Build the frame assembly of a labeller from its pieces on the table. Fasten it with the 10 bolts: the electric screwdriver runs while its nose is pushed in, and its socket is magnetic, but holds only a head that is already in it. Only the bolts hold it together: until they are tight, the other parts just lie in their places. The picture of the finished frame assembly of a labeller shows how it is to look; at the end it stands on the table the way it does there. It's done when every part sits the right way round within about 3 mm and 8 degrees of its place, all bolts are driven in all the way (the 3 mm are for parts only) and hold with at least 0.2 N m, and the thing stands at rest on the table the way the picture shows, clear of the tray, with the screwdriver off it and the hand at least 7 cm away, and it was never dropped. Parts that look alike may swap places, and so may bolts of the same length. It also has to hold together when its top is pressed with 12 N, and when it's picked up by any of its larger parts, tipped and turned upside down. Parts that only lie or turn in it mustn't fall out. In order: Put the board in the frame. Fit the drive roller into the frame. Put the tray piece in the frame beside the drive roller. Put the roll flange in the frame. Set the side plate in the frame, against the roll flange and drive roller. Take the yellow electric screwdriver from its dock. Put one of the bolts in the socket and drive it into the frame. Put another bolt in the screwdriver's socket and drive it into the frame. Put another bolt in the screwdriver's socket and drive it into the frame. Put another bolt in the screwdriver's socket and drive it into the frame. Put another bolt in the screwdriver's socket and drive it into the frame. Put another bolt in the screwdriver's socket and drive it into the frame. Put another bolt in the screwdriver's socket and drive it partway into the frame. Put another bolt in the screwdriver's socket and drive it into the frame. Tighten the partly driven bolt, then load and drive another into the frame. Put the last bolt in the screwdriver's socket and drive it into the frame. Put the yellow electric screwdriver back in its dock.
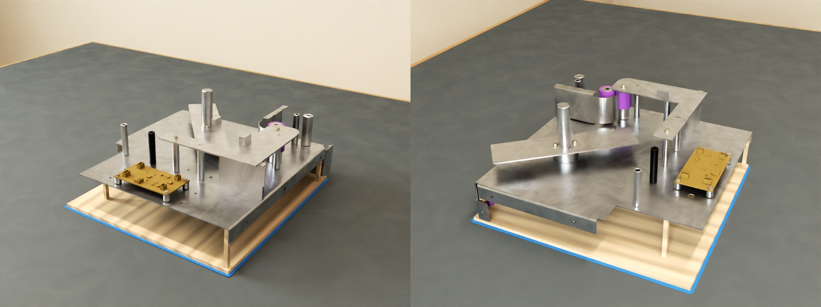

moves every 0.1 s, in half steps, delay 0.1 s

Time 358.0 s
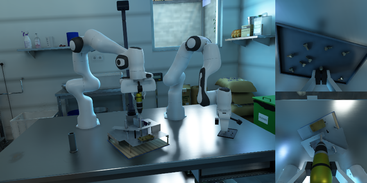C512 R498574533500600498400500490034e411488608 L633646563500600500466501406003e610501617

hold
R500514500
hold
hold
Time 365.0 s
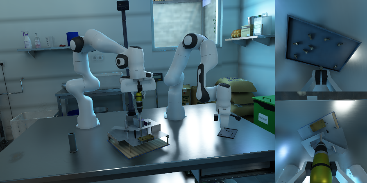C512 R498572533501600498400501490034e411488609 L630638562496600500479499402003e606496623

R553446536 L417472494514420533500
R571450554 L415476494518418534500
R578454561 L417476494522420534500
R584458562 L417474494528422533500
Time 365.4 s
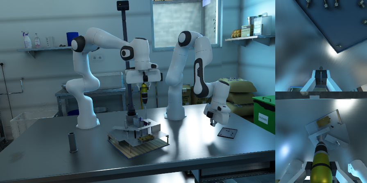C512 R508561540501600498400501491034e413488611 L613633561474597500535510407003e599492626

R583462554 L414470492532422534500
R577468549 L412470493536424534500
R564476545 L415472494541428535500
R542488531 L414474492547430535500
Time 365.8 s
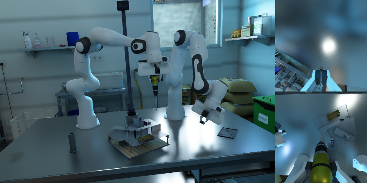C512 R526553552501600498400500490034e419491608 L595627560452588500574541446003e592489627

R522500515 L414476492551432536500
R508502503 L414474492553436534500
L417472494556440533500
L415470494561444535500
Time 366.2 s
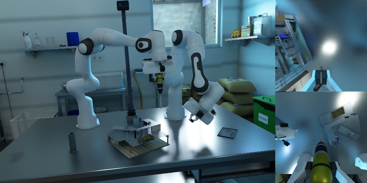C512 R532552556501600499400501490034e422493607 L577622559432573499573568506003e589489626

R500498500 L417470494565446534500e507504493
L417470494569450534500
L419470494571454536500
L417470496573458535500
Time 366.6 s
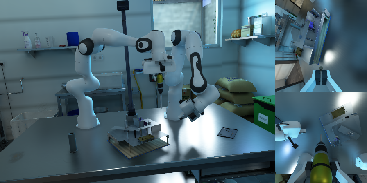C512 R532552557501600499400501490034e422493607 L559615558417555499542565563003e589489625

L417470500575464535500
L421472500573470533500
L429476497566476530500
L447480496549484522500
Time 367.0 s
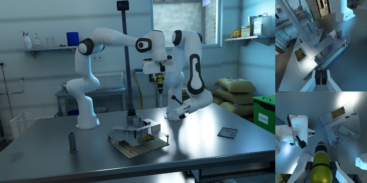C512 R532552557501600499400501490034e422493607 L542609557406534498507526596003e590490622

L466486498530492514500
L486494498513496506500
L496498499
L500500500
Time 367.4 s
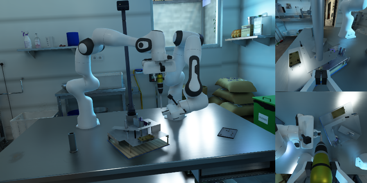C512 R532552556501600499400501490034e422493607 L534606557403524498498501600003e591492619

hold
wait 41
R500500500
R502504500
R504510501
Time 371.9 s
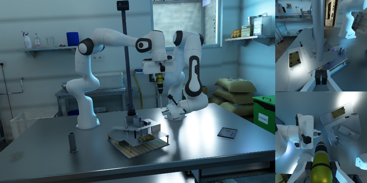C512 R532552556501600499400501490034e422493607 L534606557403524498498501600003e591492619

R504516501
R502520504
R500520502
R500518502 L498498498500500502500
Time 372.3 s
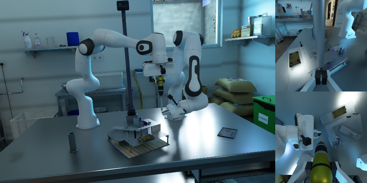C512 R532557557501600499400501490034e423493606 L534606557403524498498501600003e591492619

R500512500 L498498498500500504500
R500510500 L498498498501500510500e529514490
L498498500500500518500
R500510500 L498498500499500524500
